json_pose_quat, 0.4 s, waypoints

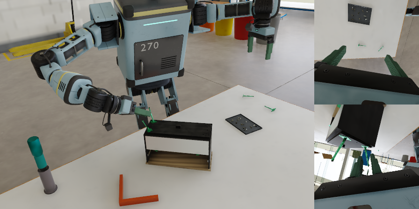R 466 -211 188, 1 86 -51, -88 -23 -42, 22. L 399 367 312, 0 0 -100, -100 0 0, 110. Base. Camera 1337 -457 716, -83 28 -48, 36 93 -7
{"right": {"position": [0.466, -0.211, 0.188], "rotation": [0.431, -0.745, 0.444, 0.249], "gripper": 0.022}, "left": {"position": [0.399, 0.367, 0.312], "rotation": [0.000, -0.706, 0.708, 0.000], "gripper": 0.110}, "base": [0.000, 0.000, 0.000]}

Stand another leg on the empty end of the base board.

{"right": {"position": [0.466, -0.235, 0.203], "rotation": [0.430, -0.746, 0.444, 0.247]}, "left": {"rotation": [0.001, -0.704, 0.710, 0.003]}}
